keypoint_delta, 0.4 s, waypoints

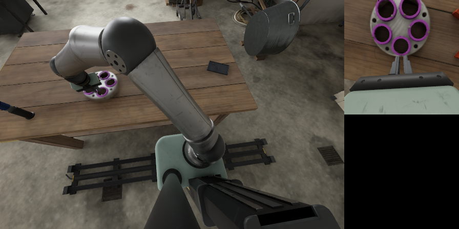R -417 524 381, -14 96 25, 90 1 43, 10. Base. Camera 632, 0 92 40, 100 0 0

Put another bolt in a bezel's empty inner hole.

R497494504506503490506503490
